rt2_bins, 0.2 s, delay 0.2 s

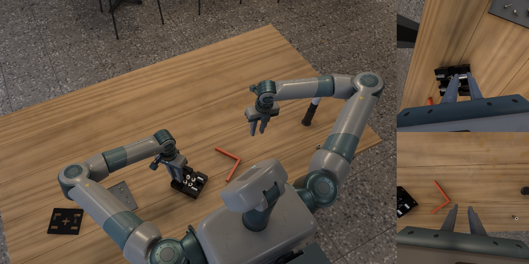R 475 -331 178, 0 0 -100, -17 -99 0, 31. L 479 50 67, -14 -10 -98, 81 57 -17, 25. Base. Camera -162 278 1403, 50 -26 -83, -45 -90 1

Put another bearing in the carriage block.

0 128 128 128 128 128 128 193 128 128 126 128 128 128 255 128 128 128
